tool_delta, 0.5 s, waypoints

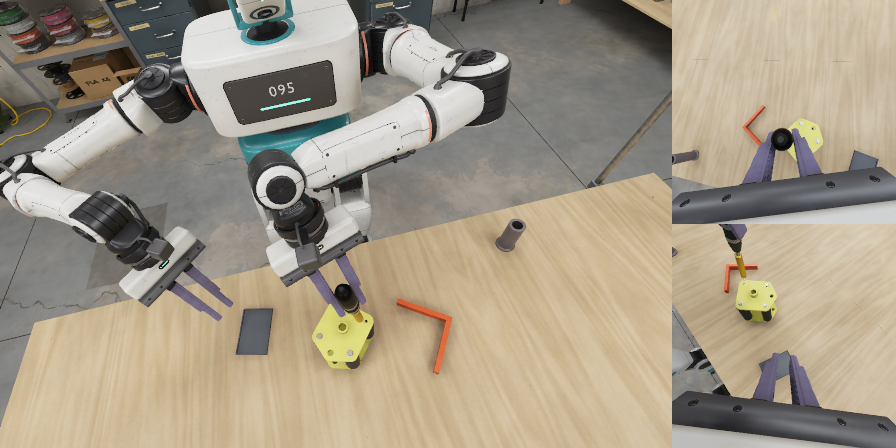R -290 581 210, 36 91 -23, -56 1 -83, 20. L -34 524 191, 27 92 -27, -88 12 -47, 30. Base. Camera 799, -9 83 55, 99 11 0

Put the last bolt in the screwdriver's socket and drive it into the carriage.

R458514462499450500500 L494495508503502500490 B500500500
